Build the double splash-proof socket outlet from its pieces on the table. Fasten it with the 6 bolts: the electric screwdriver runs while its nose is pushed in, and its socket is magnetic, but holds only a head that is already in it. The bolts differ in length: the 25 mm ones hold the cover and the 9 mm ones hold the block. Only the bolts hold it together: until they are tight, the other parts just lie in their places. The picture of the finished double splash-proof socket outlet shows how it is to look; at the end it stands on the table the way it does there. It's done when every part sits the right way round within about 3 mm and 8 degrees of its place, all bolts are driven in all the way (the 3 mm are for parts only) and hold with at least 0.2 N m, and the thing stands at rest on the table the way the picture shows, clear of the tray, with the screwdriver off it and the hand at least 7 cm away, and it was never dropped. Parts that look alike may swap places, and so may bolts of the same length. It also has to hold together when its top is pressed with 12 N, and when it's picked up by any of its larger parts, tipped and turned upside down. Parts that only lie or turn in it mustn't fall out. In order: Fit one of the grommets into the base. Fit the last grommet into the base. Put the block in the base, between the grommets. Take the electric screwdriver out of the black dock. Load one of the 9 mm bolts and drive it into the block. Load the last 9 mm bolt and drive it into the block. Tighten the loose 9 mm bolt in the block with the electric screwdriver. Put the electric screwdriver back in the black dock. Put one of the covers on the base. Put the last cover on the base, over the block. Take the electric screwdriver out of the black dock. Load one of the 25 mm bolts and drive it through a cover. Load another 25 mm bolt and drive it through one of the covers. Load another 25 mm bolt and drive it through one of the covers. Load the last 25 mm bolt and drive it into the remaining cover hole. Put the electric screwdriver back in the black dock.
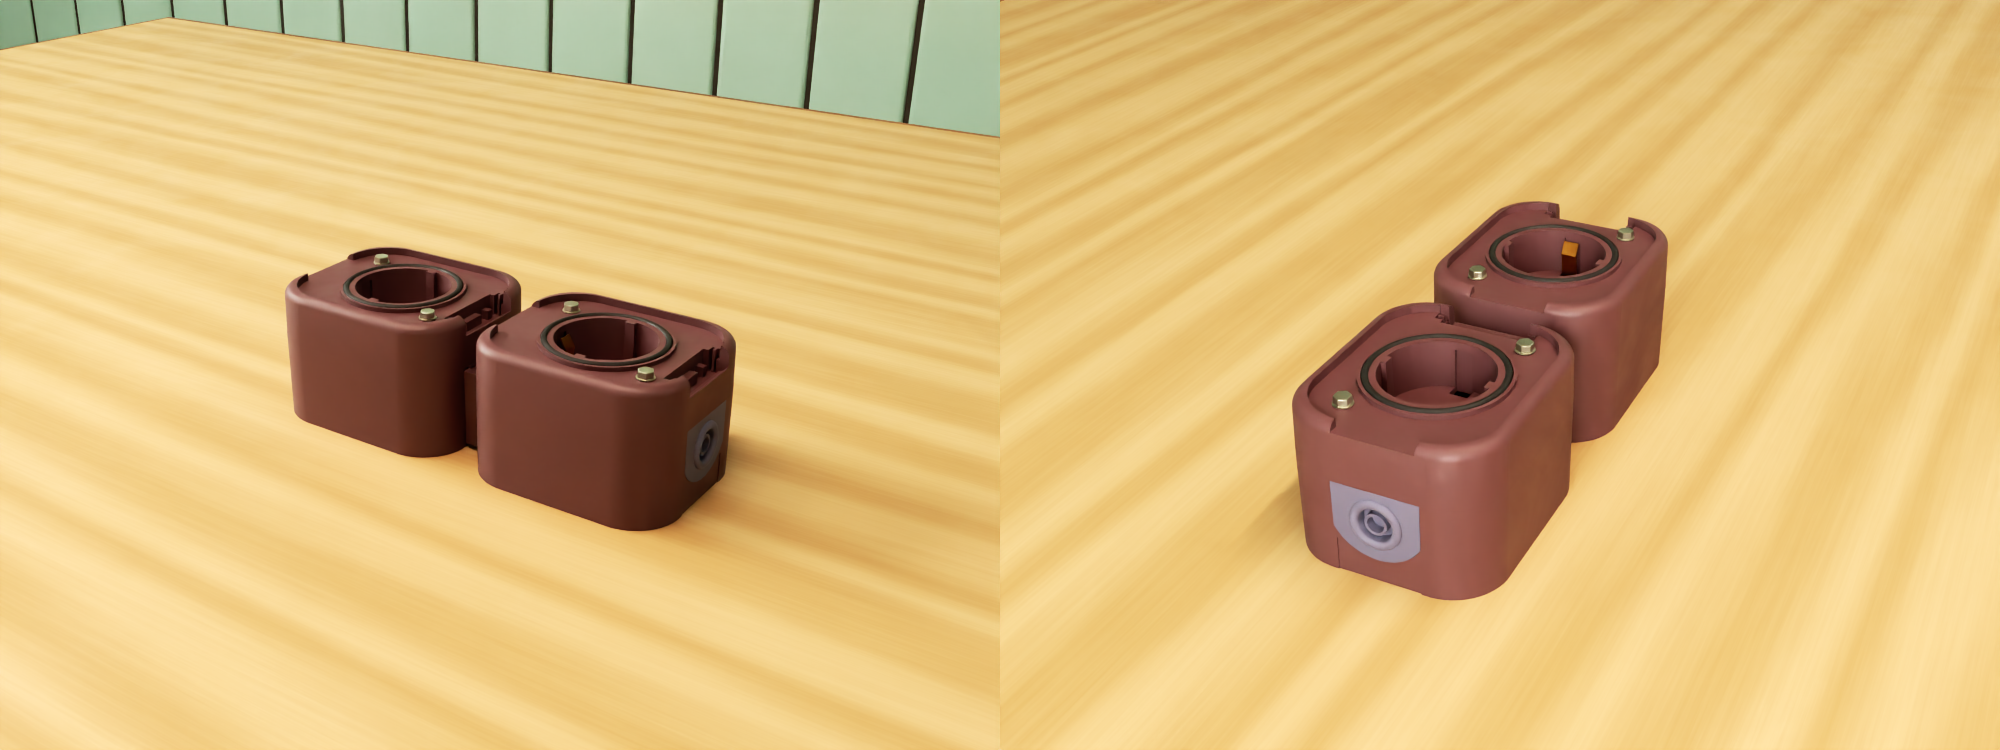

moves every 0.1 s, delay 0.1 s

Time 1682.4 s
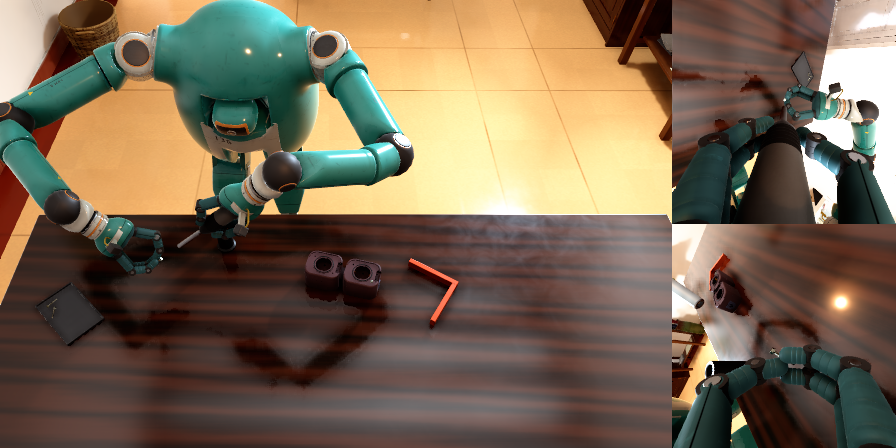C550 R398763445570571493440554441000t500495629i512504630m488503630e312715509 L435724440431572506428431497024t500520645i512481646m488478647e530711479

Rm500498499
L500499501
hold
hold
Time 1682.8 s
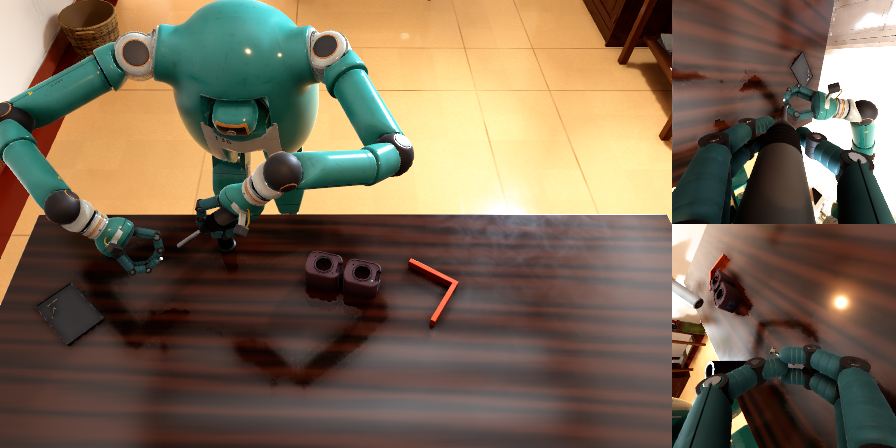C550 R398763445570571493440554441000t500495629i512504630m488503630e312715509 L434724440431572506428431497024t500520645i512481646m488478647e530711479

R500500500500499500500
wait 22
Lt500481492
hold
hold
hold
hold
hold
hold
hold
hold
hold
hold
hold
hold
hold
hold
hold
hold
hold
hold
hold
Li500514495
hold
hold
hold
hold
hold
hold
hold
hold
Lm500516495
hold
hold
hold
hold
hold
hold
hold
hold
hold
hold
hold
hold
L499500500499501500500
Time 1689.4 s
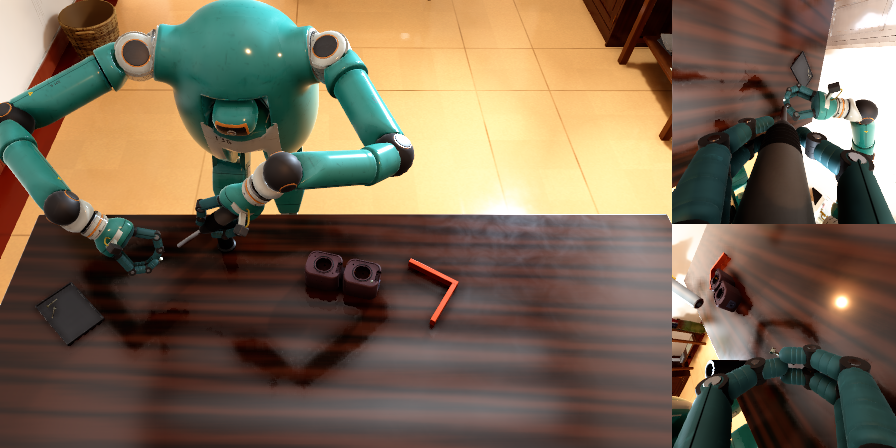C550 R398763445570571494440554440000t500495629i512504630m488503630e312715508 L435724440431572506428431497024t500520645i512481647m488478647e530711479

R499500500500501500500 L497503500
R499501500501502500500 L494507500499501500500
R498502501502502500500 L491510501498502500500
R498502501502502500500 L488512501497503500500
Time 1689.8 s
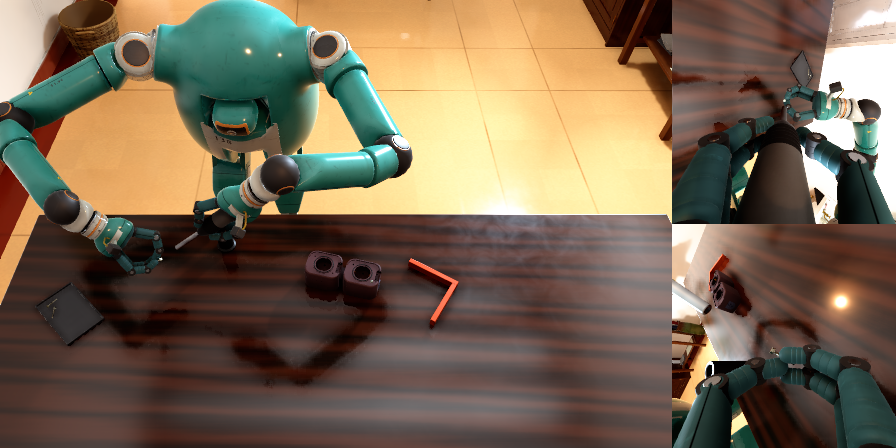C550 R398764445570571493439554442000t500495629i512504630m488503630e312715509 L433727440431572506428431499024t500520645i512481647m488478647e529712479

R497502501502502500500 L487512501496504500500
R498502501502502501500 L489510501497503500500
R499502501 L492507501498502500500
R500501500501501500500 L495504501
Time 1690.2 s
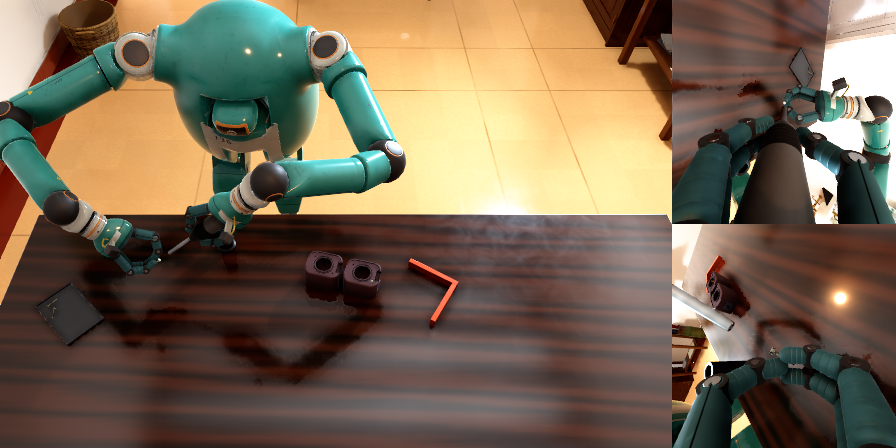C550 R397765446569572493437556445000t500495629i512504630m488503630e311715509 L427732441431572506428431506024t500520645i512481647m488478647e526715478

hold
hold
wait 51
R501499501
R502497501
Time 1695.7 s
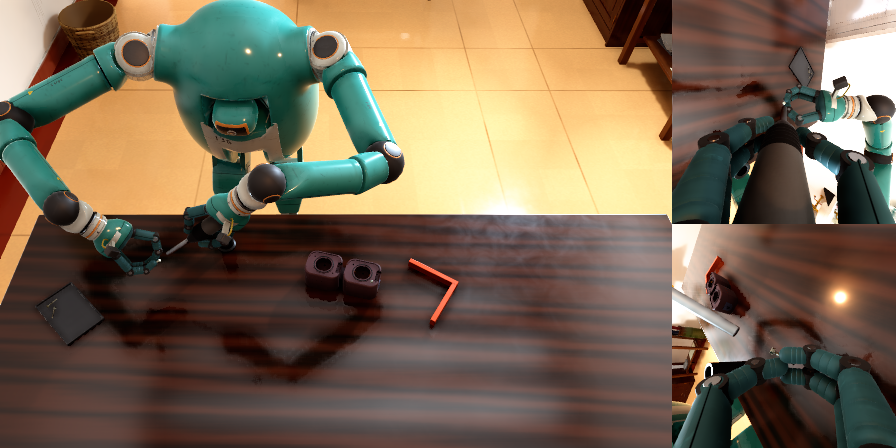C550 R397765446570572493437556446000t500495629i512504630m488503630e311715509 L427733441431572506428431507024t500520645i512481647m488478647e525715478

R504495501
R506494500
R508493500
R508493500
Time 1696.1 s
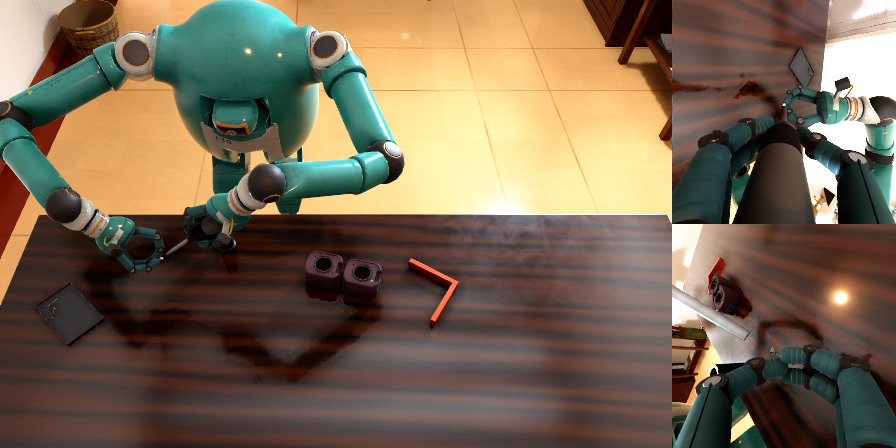C550 R399763446570571493437556446000t500495629i512504630m488503630e312714509 L427733441431572506428431507024t500520645i512481647m488478647e525715478

R506494500500501499500
R504496500
hold
R500499500
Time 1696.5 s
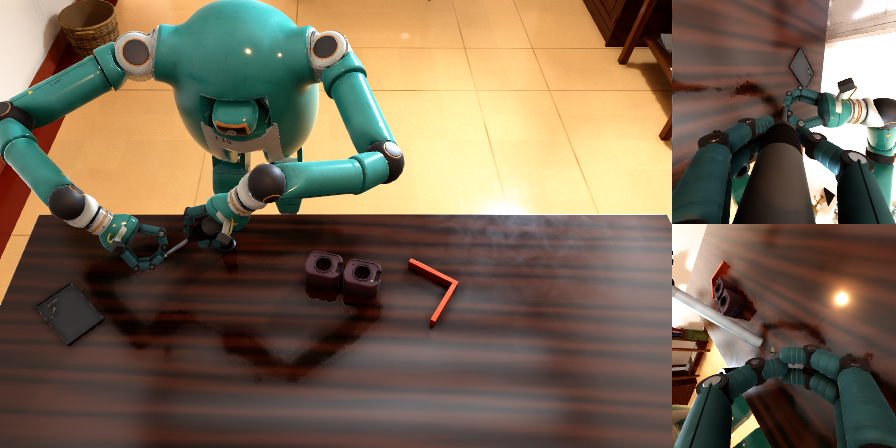C550 R401760446570571492437557447000t500495629i512504630m488503630e312713507 L427733441431572506428431507024t500520645i512481647m488478647e525715478

hold
R500499500
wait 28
R500499500
R501498500500499500500
R502497500
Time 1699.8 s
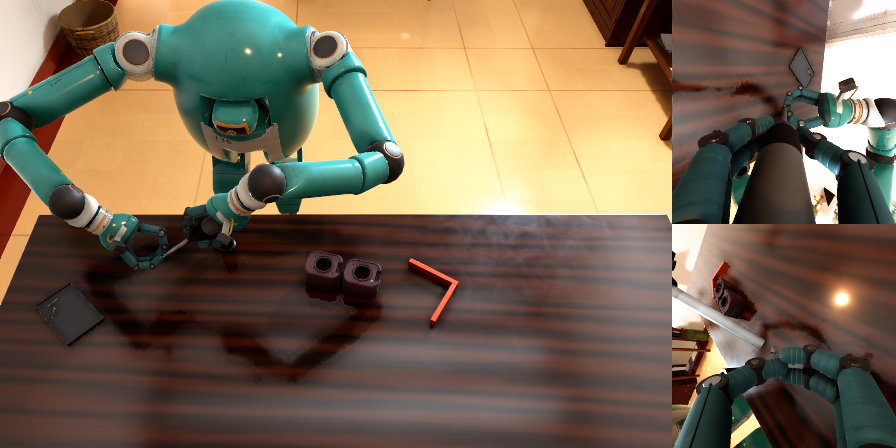C550 R401760446570571493437557447000t500495629i512504630m488503630e312713507 L427733441431572506428431507024t500520645i512481647m488478647e525715478

R503497500
R502497500
R502497500
R502498500
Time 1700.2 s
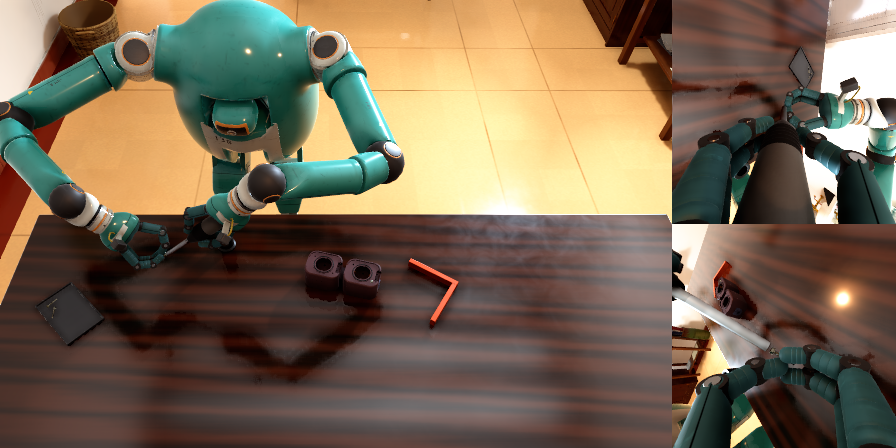C550 R402759446570571493438557446000t500495629i512504630m488503630e313713507 L427733441431572506428431507024t500520645i512481647m488478647e525715478

R502499500 L500499500501499500500
R502499500 L500499500505495500500
L501499500505495500500
R501499500 L501499500499501500500
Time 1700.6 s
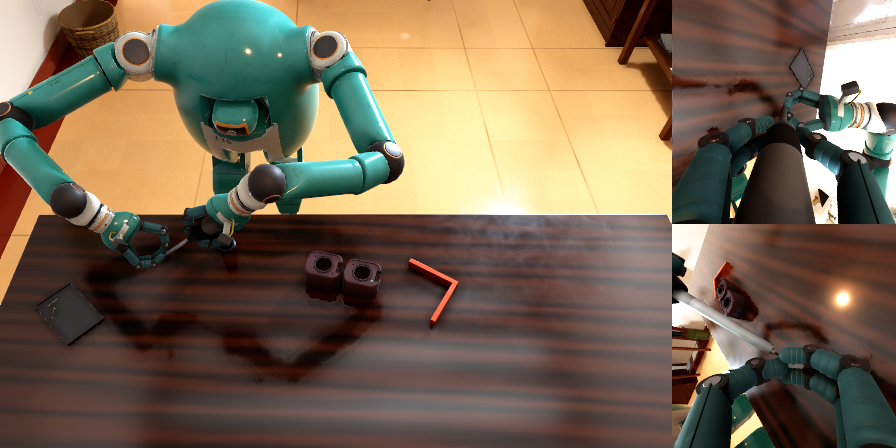C550 R403758446570571493437557446000t500495629i512504630m488503630e313713506 L427732441431572506428430501024t500520645i512481646m488478647e525715478

R502499500 L500499501493507500500
L500499501491510500500
R501499500 L500500501493507500500
L500500500501499500500
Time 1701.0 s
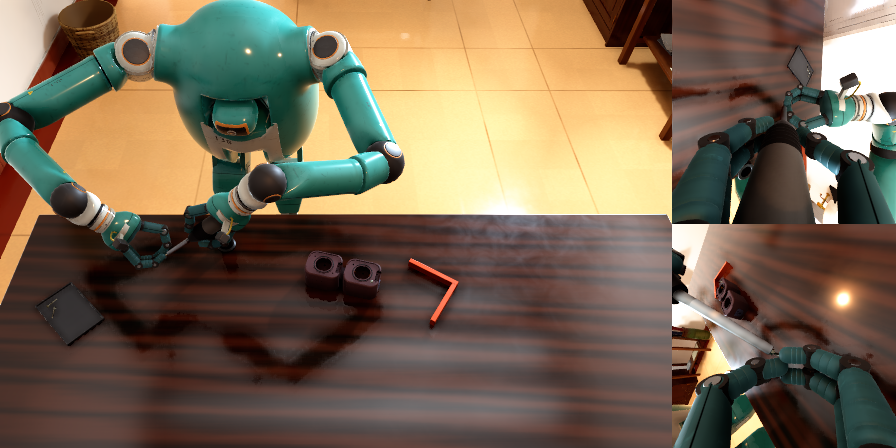C550 R403758445570571493438557446000t500495629i512504630m488503630e313713506 L427732441431572506429431514024t500520645i512481646m488478647e525715478

L500500500506494500500
hold
L500499500
hold
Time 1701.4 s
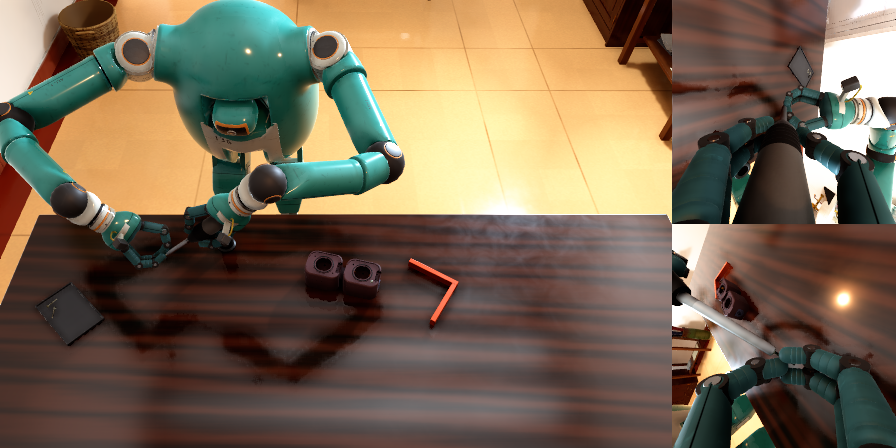C550 R404758445570571493438557446000t500495629i512504630m488503630e313713506 L427733441431572506429430508024t500520645i512481647m488478647e525716478

hold
hold
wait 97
R500501501t500502499i500499499m500499499
Rt500497500i500504500m500504500
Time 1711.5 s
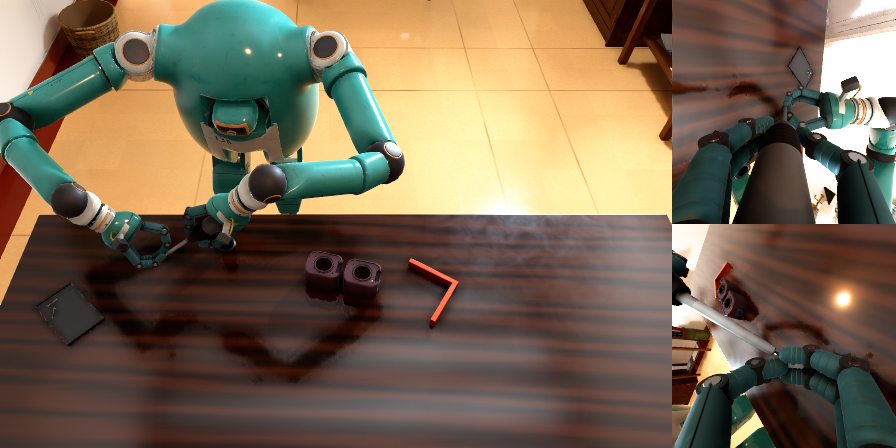C550 R404758445570571493438557446000t500495629i512504630m488503630e313713506 L427732441431572506429430508024t500520645i512481647m488478647e525716478

Rt500489500i500511500m500511500
R500500500t500486502i500513500m500513500
Rt500489501i500511501m500511501
Rt500494500i500506500
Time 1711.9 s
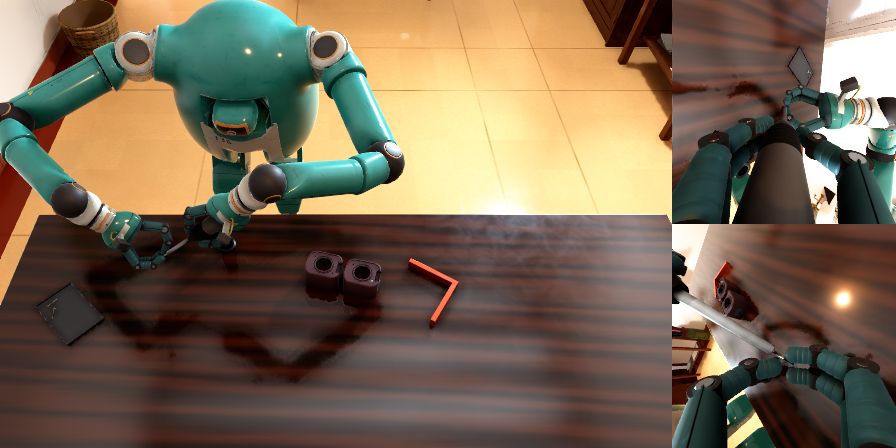C550 R404758446570571493437557446008t500487629i512512630m488511630e313713506 L427732441431572506429430508024t500520645i512481647m488478647e525715478

Ri500503500
hold
Rm500501500
hold
R499498500
R495495501
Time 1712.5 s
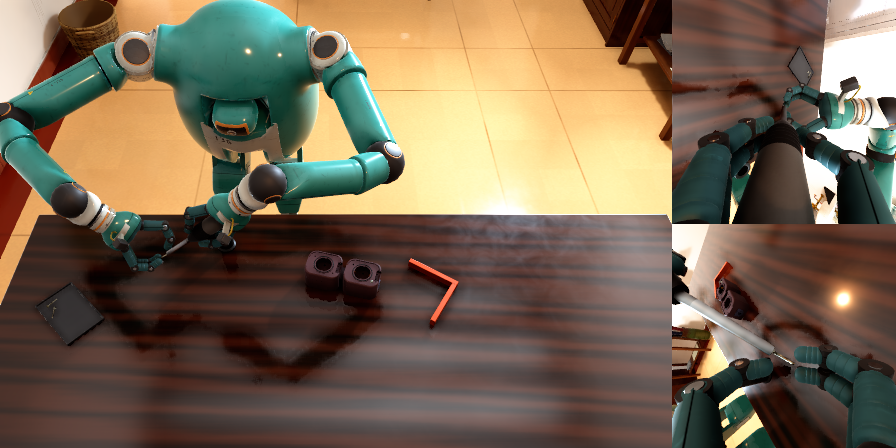C550 R404758446570571493438557446020t500481629i512518631m488518631e313713506 L427732441431572506429430508024t500520645i512481647m488478647e525715478

R492492501
R491491501
R492492501 L502499501500499499500
L508499503500499496500
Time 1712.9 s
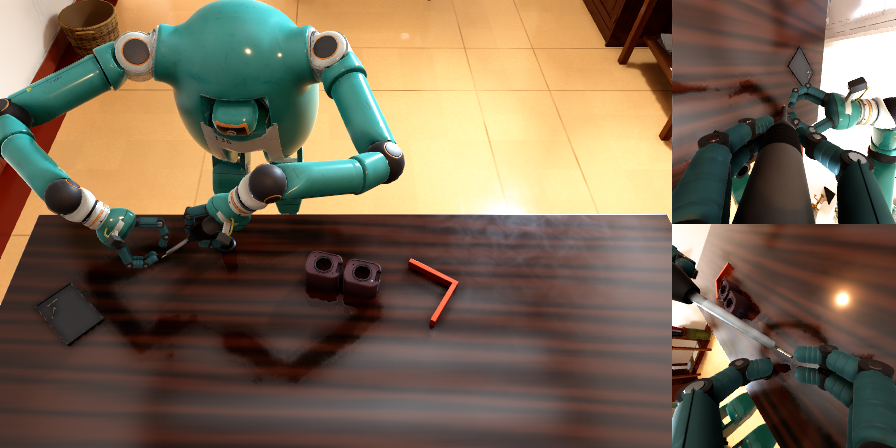C550 R401755446570571493437557446020t500481629i512518631m488518631e312711508 L427732441431572506429430508024t500520645i512481647m488478647e525716478

R499499500 L517498505501498493500
L529497509502497489500
L537497512502496486500
L541497514501496485500
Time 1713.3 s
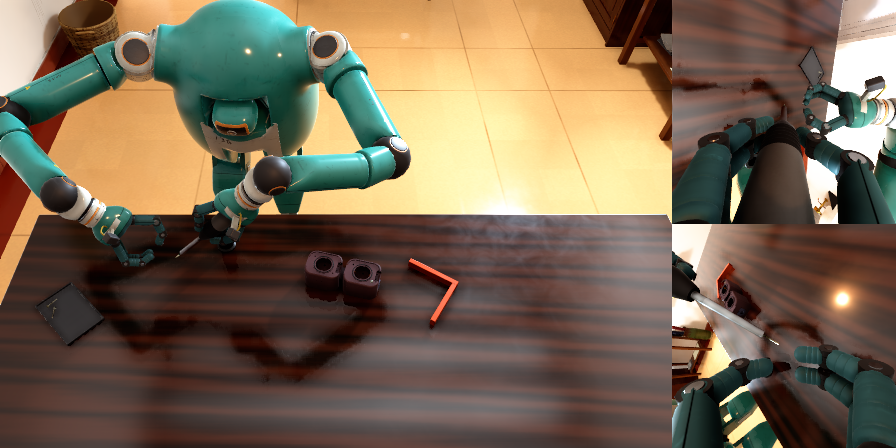C550 R400754446570571493438557446020t500481629i512518631m488518631e311711508 L434732443438578505422438504024t500520645i512481647m488478647e529712479

L542498515501496484500
L542499515502496484500
L543500514502496485500
L542500514501496485500
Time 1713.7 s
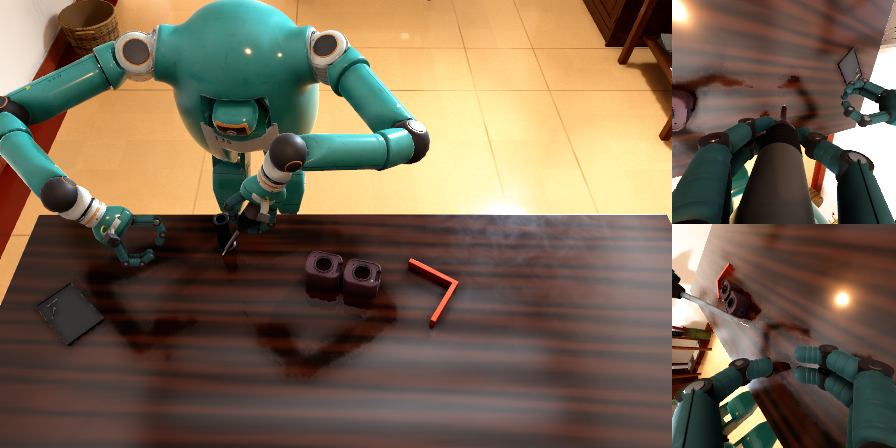C550 R400754446570571493438557446020t500481629i512518631m488518631e312711508 L453732450457590503410457498024t500520645i512481647m488478647e539704483

L542501514500495484500
L542503514500494483500
L541506514500494482500
L538508513500494481500
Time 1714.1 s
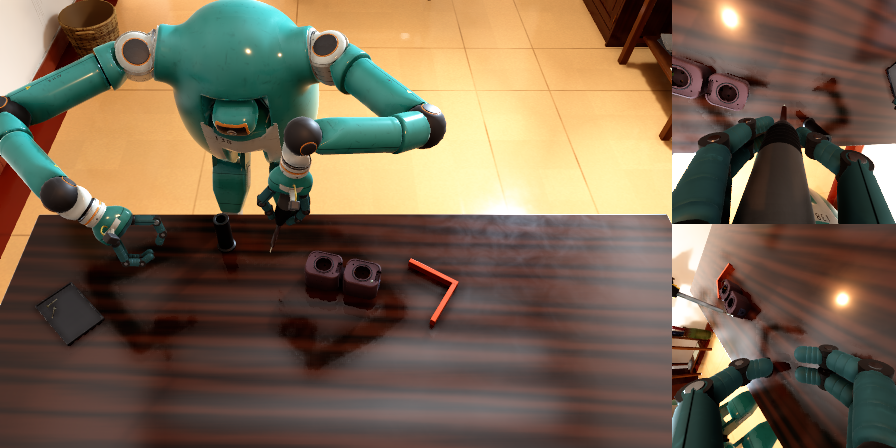C550 R400754446570571493438557446020t500481629i512518631m488518631e312711508 L472733456479598500403479490024t500520645i512481647m488478647e547698489

L531510510500495484500
L519511506500497491500
L510509503500499496500
L504504501
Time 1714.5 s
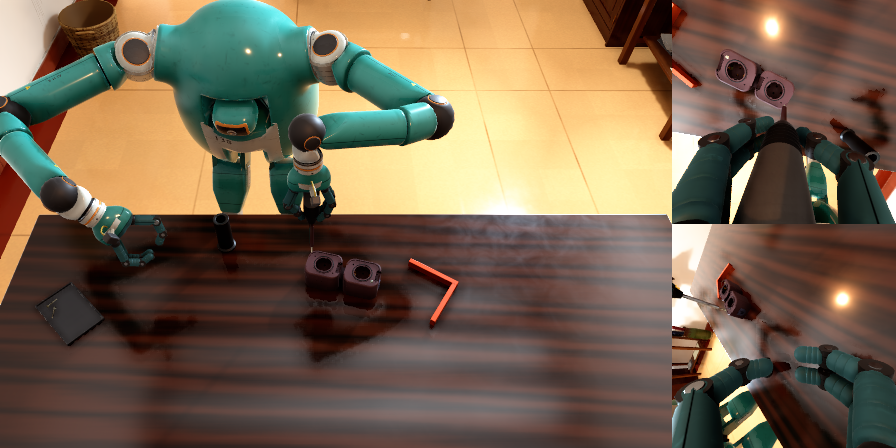C550 R400754446570571493438557446020t500481629i512518631m488518631e312711508 L486738460501600499401501483024t500520645i512481647m488478647e551696492

hold
hold
hold
hold
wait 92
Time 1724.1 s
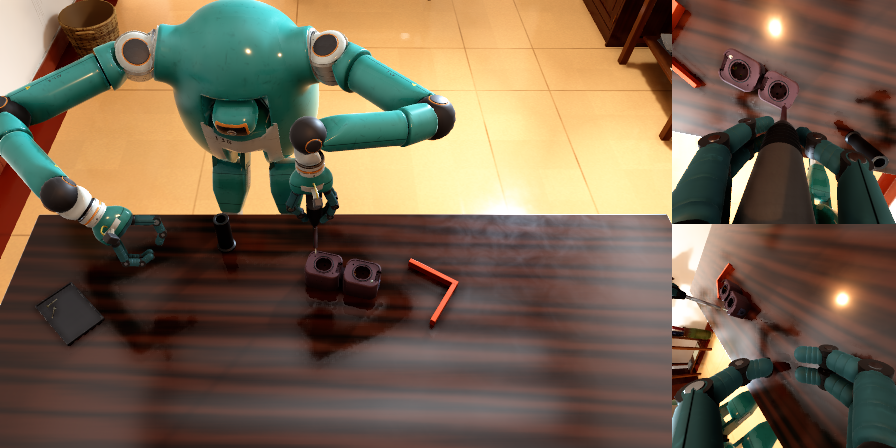C550 R400754446570571493438557446020t500481629i512518631m488518631e312711508 L487739460502600499401502483024t500520645i512481647m488478647e551696493

hold
hold
hold
hold
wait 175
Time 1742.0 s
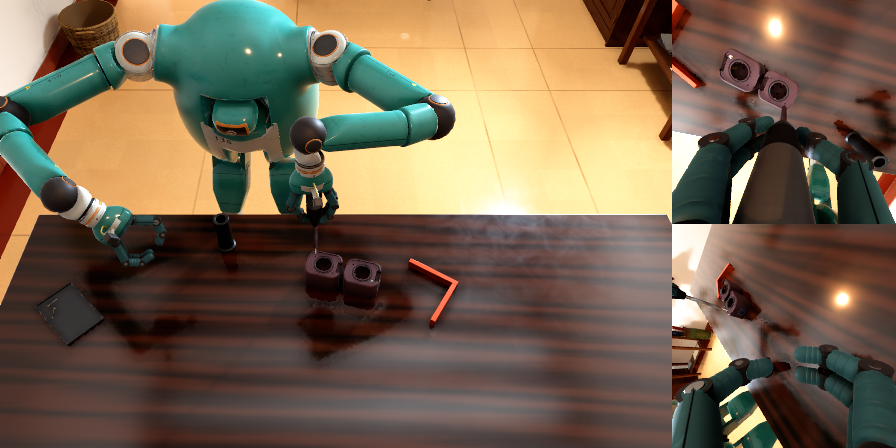C550 R400754446570571493438557446020t500481629i512518631m488518631e312711508 L487739460502600499401502483024t500520645i512481647m488478647e551696493

hold
hold
hold
hold
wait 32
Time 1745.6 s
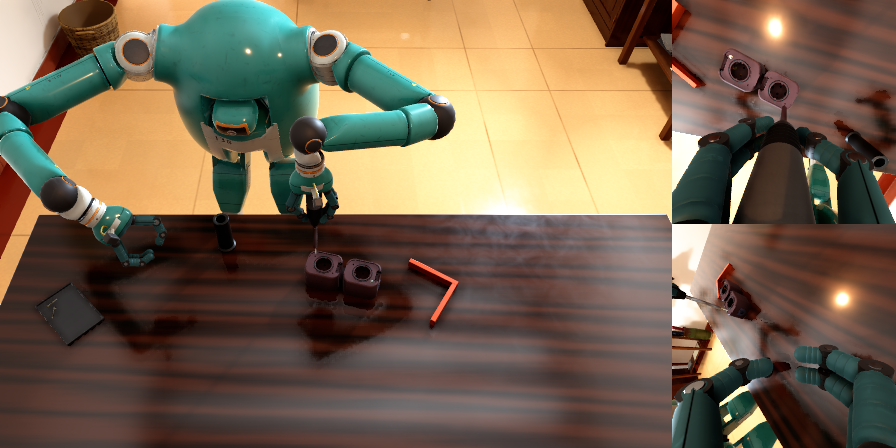C550 R400754446570571493438557446020t500481629i512518631m488518631e312711508 L487739460502600499401502483024t500520645i512481647m488478647e551696493

hold
hold
hold
hold
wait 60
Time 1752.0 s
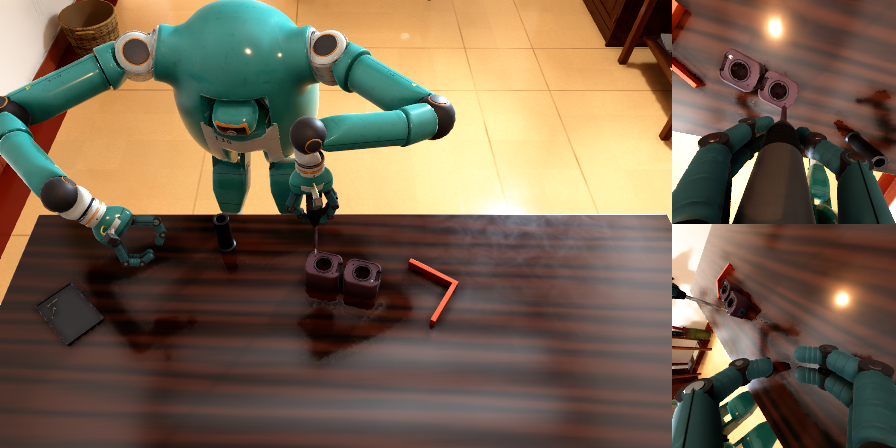C550 R400754446570571493438557446020t500481629i512518631m488518631e312711508 L487739460502600499401502483024t500520645i512481647m488478647e551696493

hold
hold
hold
hold
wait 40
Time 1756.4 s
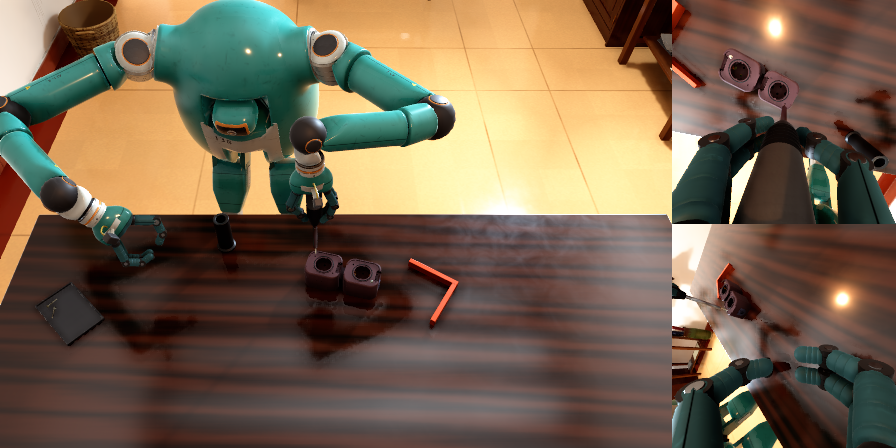C550 R400754446570571493438557446020t500481629i512518631m488518631e312711508 L487739460502600499401502483024t500520645i512481647m488478647e551696493

hold
hold
hold
hold
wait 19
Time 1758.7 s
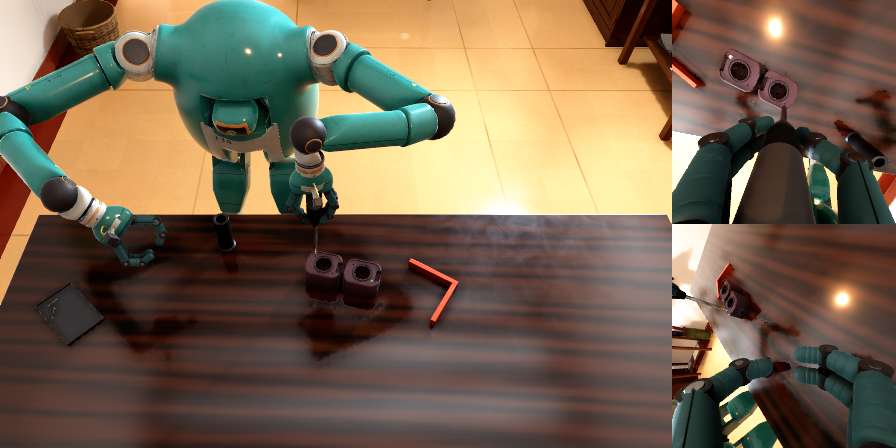C550 R400754446570571493438557446020t500481629i512518631m488518631e312711508 L487739460502600499401502483024t500520645i512481647m488478647e551696493

hold
hold
hold
hold
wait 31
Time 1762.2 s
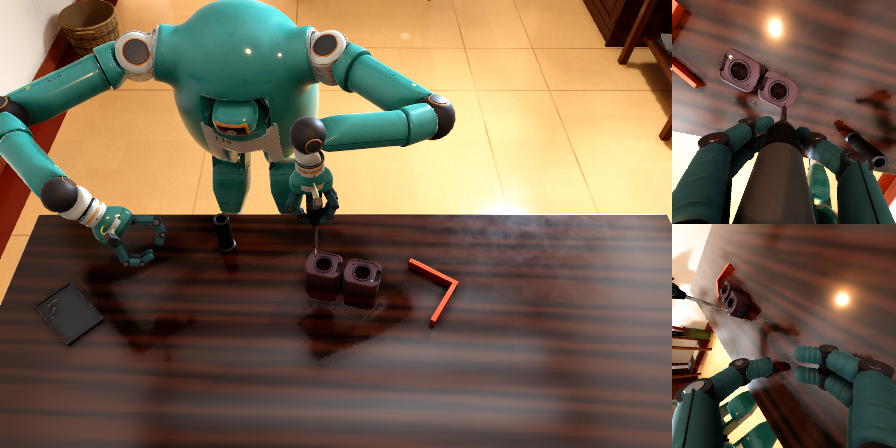C550 R400754446570571493438557446020t500481629i512518631m488518631e312711508 L487739460502600499401502483024t500520645i512481647m488478647e551696493

hold
hold
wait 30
Li500513495
hold
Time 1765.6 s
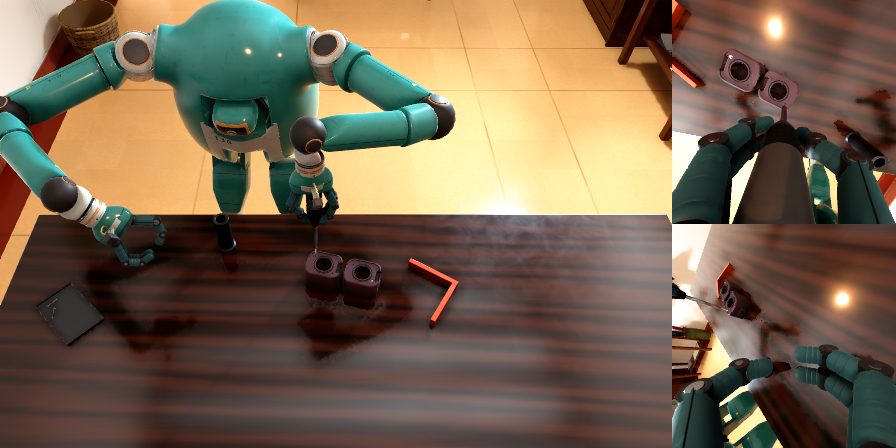C550 R400754446570571493438557446020t500481629i512518631m488518631e312711508 L487739460502600499401502483024t500520645i512481647m488478647e551696493

hold
hold
hold
hold
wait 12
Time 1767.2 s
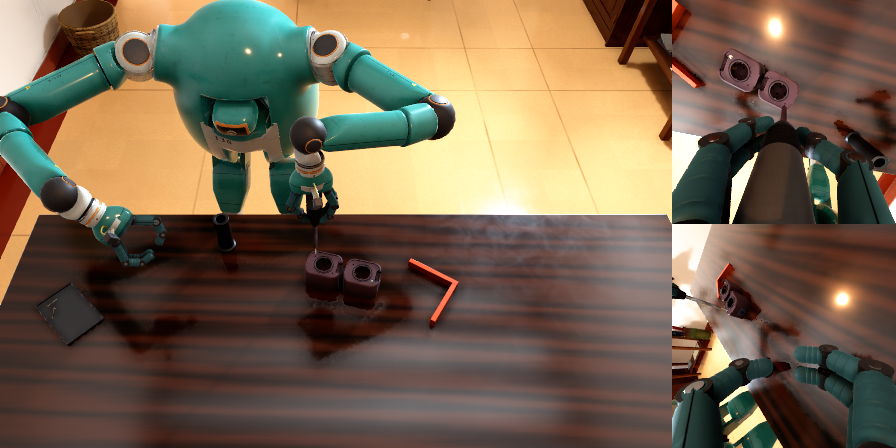C550 R400754446570571493438557446020t500481629i512518631m488518631e312711508 L487739460502600499401502483024t500520645i512481647m488478647e551696493

hold
hold
hold
hold
hold
hold
hold
hold
hold
hold
hold
hold
hold
hold
hold
hold
hold
hold
hold
Lm500517494
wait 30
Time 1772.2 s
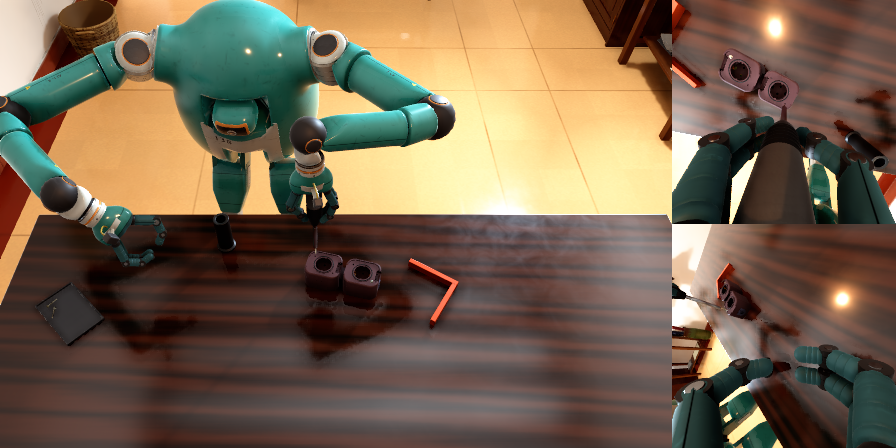C550 R400754446570571493438557446020t500481629i512518631m488518631e312711508 L487739460502600499401502483024t500520645i512481646m488478647e551696493

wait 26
L500500500
L499501499
L499501499
L500502499
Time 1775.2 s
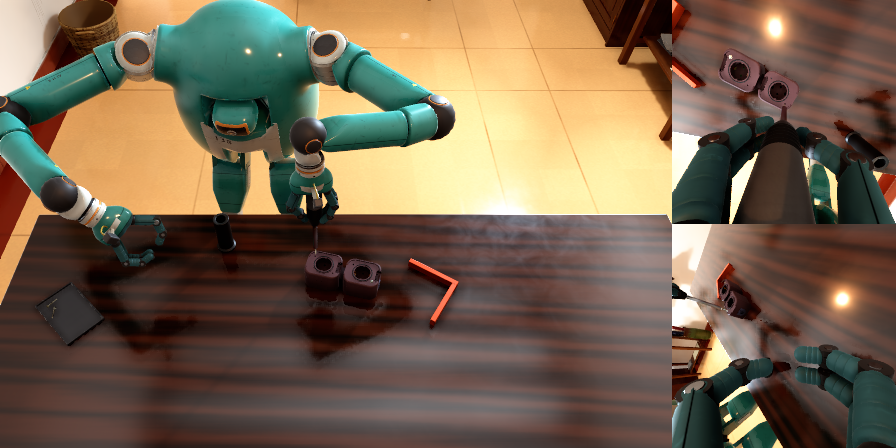C550 R400754446570571493438557446020t500481629i512518631m488518631e312711508 L487740460502600499401502483024t500520645i512481646m488478647e551696492

L500503500
L500504500
L500503500
L499502500
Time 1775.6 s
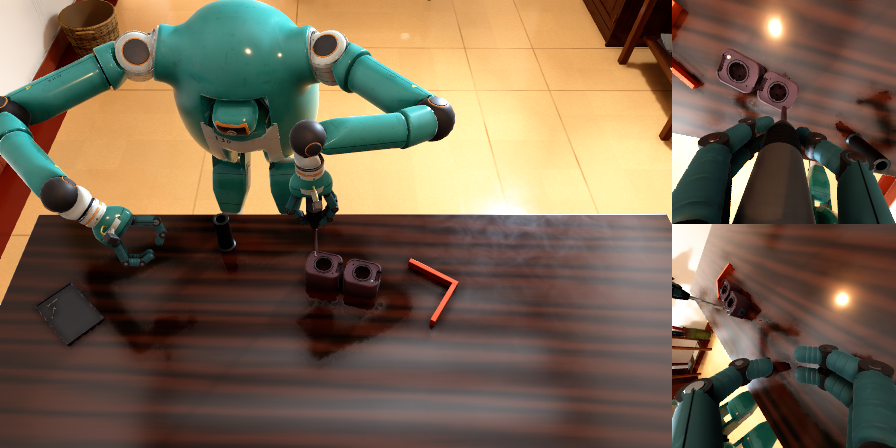C550 R400754446570571493438557446020t500481629i512518631m488518631e312711508 L487741460502600499401502483024t500520645i512481646m488478647e551697492

L499501500
hold
L500501500
hold
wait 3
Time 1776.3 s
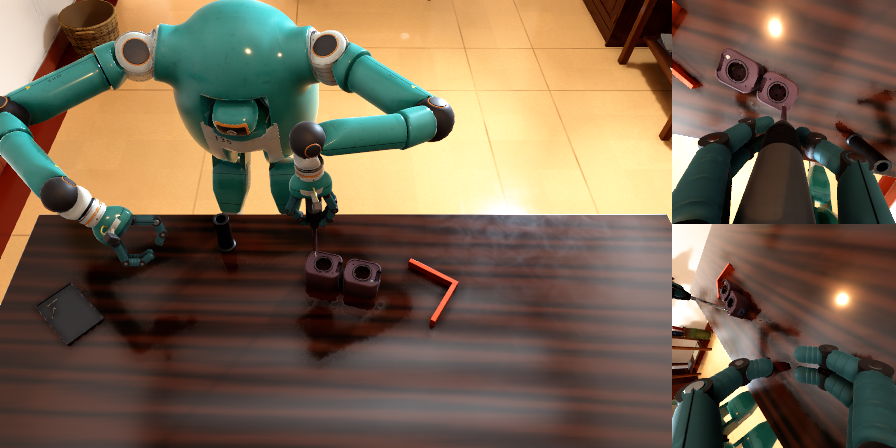C550 R400754446570571493438557446020t500481629i512518631m488518631e312711508 L487742460502600499401502483024t500520645i512481646m488478647e551697492

hold
hold
hold
hold
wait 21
